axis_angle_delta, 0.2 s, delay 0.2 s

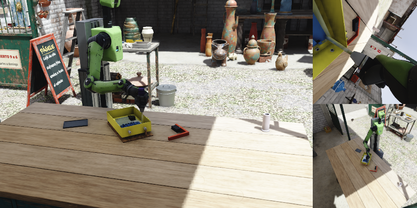R 637 -572 956, 45 -88 -13, 88 46 -12, 0, tips 36 63 103, 20 35 71, 5 34 71, -9 30 66. Base. Camera 1462 -1962 1590, -43 82 -37, 89 45 -3

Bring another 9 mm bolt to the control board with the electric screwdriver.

position: -0.1 -0.1 -0.2; rotation: -0.83 0.55 0.10 0.7; thumb: -0.2 0.3 -0.1; index: 0.2 1.1 -1.5; middle: 0.1 0.9 -1.2; ring: -0.1 1.0 -1.4
base: 0.0 0.0 0.0
